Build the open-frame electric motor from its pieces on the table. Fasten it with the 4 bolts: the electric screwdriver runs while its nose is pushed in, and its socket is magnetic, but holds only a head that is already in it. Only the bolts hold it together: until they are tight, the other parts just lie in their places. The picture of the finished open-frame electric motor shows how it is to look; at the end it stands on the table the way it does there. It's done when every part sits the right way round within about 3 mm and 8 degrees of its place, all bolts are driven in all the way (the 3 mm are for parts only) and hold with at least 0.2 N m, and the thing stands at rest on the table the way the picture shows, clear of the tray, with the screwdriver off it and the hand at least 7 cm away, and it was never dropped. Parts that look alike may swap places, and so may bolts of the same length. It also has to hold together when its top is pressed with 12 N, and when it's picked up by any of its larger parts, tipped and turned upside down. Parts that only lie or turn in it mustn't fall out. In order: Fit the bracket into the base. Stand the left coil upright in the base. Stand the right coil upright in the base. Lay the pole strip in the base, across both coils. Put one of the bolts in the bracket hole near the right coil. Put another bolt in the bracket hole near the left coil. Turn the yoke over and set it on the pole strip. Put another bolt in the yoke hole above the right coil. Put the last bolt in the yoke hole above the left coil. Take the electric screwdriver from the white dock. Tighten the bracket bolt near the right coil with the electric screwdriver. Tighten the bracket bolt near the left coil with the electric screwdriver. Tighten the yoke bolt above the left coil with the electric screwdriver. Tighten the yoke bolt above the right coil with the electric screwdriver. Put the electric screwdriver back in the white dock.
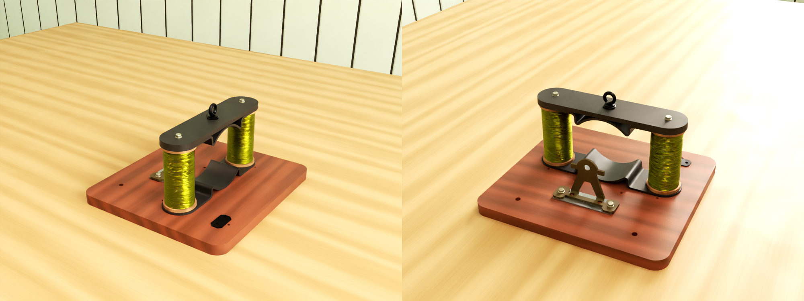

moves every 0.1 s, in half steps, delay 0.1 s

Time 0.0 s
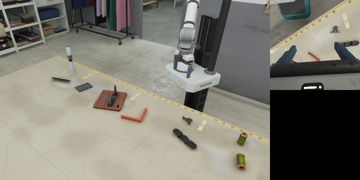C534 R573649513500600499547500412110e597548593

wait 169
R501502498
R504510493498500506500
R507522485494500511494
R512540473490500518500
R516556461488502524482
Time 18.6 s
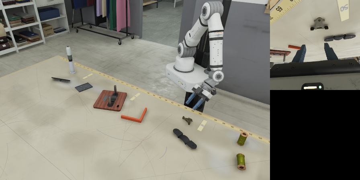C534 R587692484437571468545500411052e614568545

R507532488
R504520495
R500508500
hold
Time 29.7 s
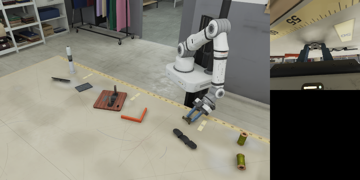C534 R587710480432565467544501410035e620584530

R451460506542472506500
R431458511549466507500
R416460514552464506500
R406462516552464506500
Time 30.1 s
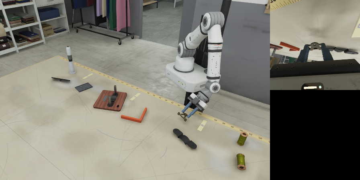C534 R577702481435571473559525424035e610576535

R403462521551466508500
R400464524546468507500
R396466526545470506500
R395470527542472506500
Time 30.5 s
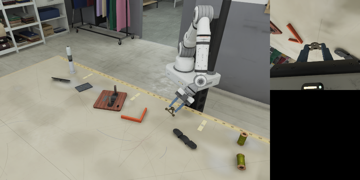C534 R557694485437576483573551454035e597570542

R395474530542474506500
R397476534540474505500
R397476534539474506500
R397478537539474506500
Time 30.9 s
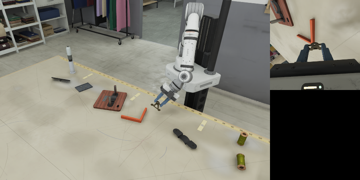C534 R535689490437577493577562486035e585567547

R397478537539474506500
R397480540537474505500
R398482543537474505500
R399484547537474505500
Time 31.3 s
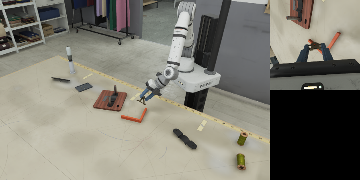C534 R513684498434575502574565519035e575567550

R401486548539474506500
R403488549539472506500
R401492551539472506500
R402496554542470506500
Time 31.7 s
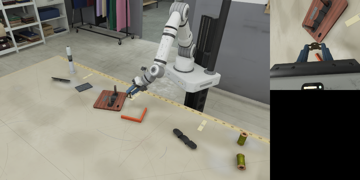C534 R492682508430571509565558550035e566569553

R403498558545470506500
R409498557549468507500
R415500559551466508500
R423506553551464508500
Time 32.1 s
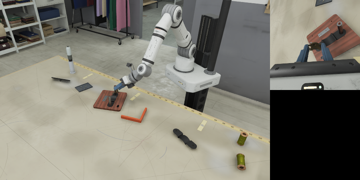C534 R471681520425564515549539578035e556572556

R431516547552464506500
R446530534543470504500
R467546522530480504500
R484552510517488504500
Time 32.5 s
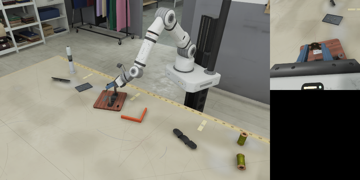C534 R457685530418555517526509596035e546578557

R496552502
R501538498
R501522498
R501510498
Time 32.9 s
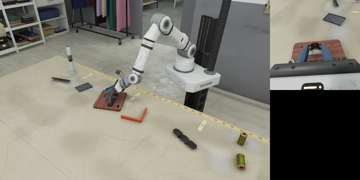C534 R454695531416552516521502598035e541585554

hold
hold
hold
hold
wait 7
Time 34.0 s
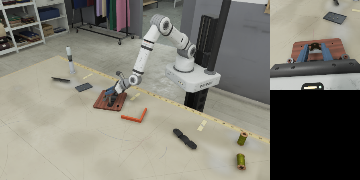C534 R455696531417553516521502598035e540586553

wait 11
R499502502
R496508502
R493516505498500499500
R492522506
R494522508
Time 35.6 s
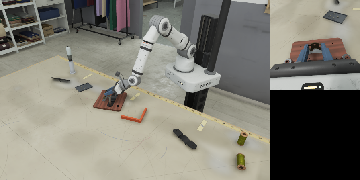C534 R454699531417553516521503598035e539587553

R496518505
R497512503498500499500
hold
hold
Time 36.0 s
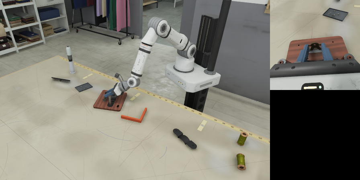C534 R453702532417554516521503598035e537590553

R500498500
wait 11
R500502500
R500504500502498501500
R500506500
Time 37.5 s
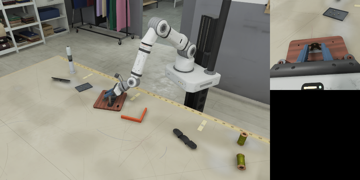C534 R453703532417554516521503598035e537590553

R500508500
R500506500
R500504500
hold
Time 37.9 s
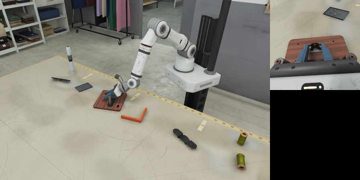C534 R452704532417553515520503598035e536591552

hold
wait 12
R500500500500500500514
R500500500500500500513
hold
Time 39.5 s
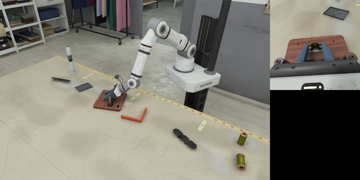C534 R452704532417553515520503598042e536591552

hold
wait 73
R506496499
R511492499
R518482497
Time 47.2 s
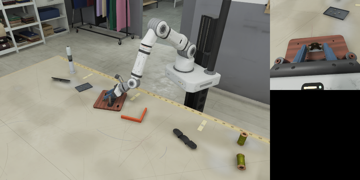C534 R453704532417553515520503598048e536591552

R524470496
R521450497499502502500
R510430503496504505500
R500416518492508506500
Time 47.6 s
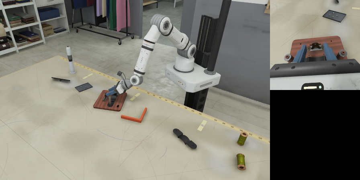C534 R457696531416553515521504598048e541586553

R495412537488512508500
R496418556487516510500
R501428571487520510500
R508442584488522508505
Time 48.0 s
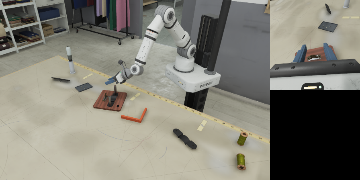C534 R456679540415549519529514595048e547575562

R518452595491522508500
R526466601493522505500
R530480602496524502500
R534494603496524499500
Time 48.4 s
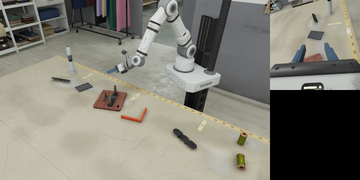C534 R460670560417547529543521588053e552566572

R540506603497522497500
R545516599500522497500
R548524596501522496500
R552534592502522491500
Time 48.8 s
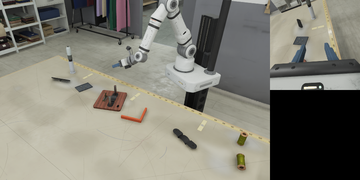C534 R469671581423549541556522580053e555562579

R555540587503522490500
R557548578505520488500
R560558572504518485500
R560566565504516485500
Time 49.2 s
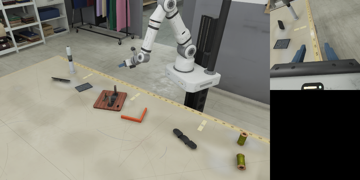C534 R480680599434553552569516571053e552562583

R558568555507516485500
R549560541506512487500
R535544526505508488500
R521524515
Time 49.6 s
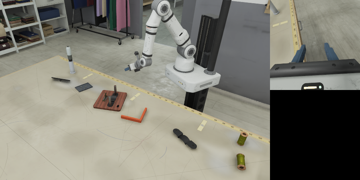C534 R491694610445557560576506564053e543568582

hold
R502502501500502500500
hold
hold
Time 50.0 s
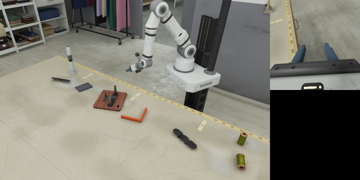C534 R493696611446558562577504563053e541570582

R500498500
B500500502
R501500496500498500500 B500500506
R499500489 B501500513
